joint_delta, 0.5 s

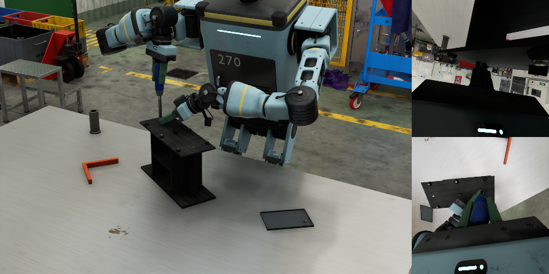R joints 97 36 -60 121 88 -116 102, 400 -162 356, 13 -5 -99, -36 -93 0, 29. L joints 84 18 -92 110 42 -36 -149, 394 -149 205, 22 -80 -55, 97 26 0, 2. Torso joints 481. Base. Camera 1841 858 966, -78 -45 -42, -50 86 1

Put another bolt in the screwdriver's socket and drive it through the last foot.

R497501499500497502496471 L500498497495502498499501 B500500500
